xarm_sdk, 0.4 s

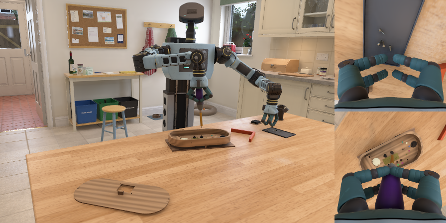R 524 -148 961, -2 9 -100, 49 87 6, 0, tips 19 -8 105, 19 7 104, -19 10 106, -19 -11 107. L 470 334 785, 2 0 -100, 48 -88 1, 8, tips 19 12 109, 19 -12 109, -19 -12 109, -19 12 109. Base. Camera 1621 -702 1228, -91 32 -25, 33 94 2
right.set_servo_cartesian([523.7, -148.0, 960.7, 176.4, -3.7, 150.5])
right.set_gripper_position(0)
right.move_thumb(18.8, -7.6, 105.1)
right.move_index(18.6, 6.7, 104.0)
right.move_middle(-18.6, 10.5, 106.1)
right.move_ring(-18.6, -10.9, 106.7)
left.set_servo_cartesian([469.9, 333.7, 785.0, 179.4, -0.9, 28.8])
left.set_gripper_position(61)
left.move_thumb(18.6, 11.9, 109.1)
left.move_index(18.6, -12.3, 109.0)
left.move_middle(-18.6, -11.8, 108.6)
left.move_ring(-18.6, 11.7, 108.7)
base.move(0.0, 0.0, 0.0)

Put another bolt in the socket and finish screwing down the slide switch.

right.set_servo_cartesian([552.2, -200.8, 937.2, 181.9, 1.1, 145.1])
right.move_thumb(18.5, -1.3, 100.9)
right.move_index(18.6, -2.2, 96.5)
right.move_middle(-18.6, -2.4, 95.8)
right.move_ring(-18.6, 1.5, 96.3)
left.set_servo_cartesian([471.1, 333.7, 777.6, 180.2, -1.4, 30.0])
left.set_gripper_position(65)
left.move_thumb(18.6, 12.4, 109.1)
left.move_index(18.6, -12.4, 108.7)
left.move_middle(-18.6, -12.0, 108.8)
left.move_ring(-18.6, 11.9, 108.9)
base.move(-0.1, 0.0, 0.0)
